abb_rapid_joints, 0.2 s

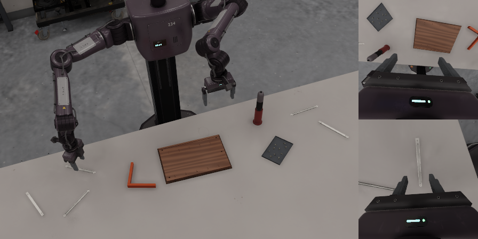R joints 96 68 -124 67 -64 13 34, 461 -558 827, 0 0 -100, -84 54 0, 56. L joints 127 12 -121 69 -84 41 139, 567 107 1121, 0 0 -100, 0 -100 0, 110. Torso joints 725. Base. Camera 1668 -314 2324, -65 14 -75, 29 95 -7
T_ROB_R: MoveAbsJ [96.2,68.1,-124.2,66.9,-64.1,12.9,34.1], vmax, fine, tool0;
T_ROB_R: g_MoveTo 56.3;
T_ROB_L: MoveAbsJ [126.9,12.0,-120.7,69.1,-84.4,40.9,139.1], vmax, fine, tool0;
T_ROB_L: g_MoveTo 110.0;
Set_torso [725.0];
Set_base [0.0,0.0,0.0];

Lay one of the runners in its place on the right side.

T_ROB_R: MoveAbsJ [95.9,68.0,-124.2,66.7,-63.9,13.1,34.0], vmax, fine, tool0;
T_ROB_R: g_MoveTo 22.3;
Set_base [0.0,0.1,0.0];
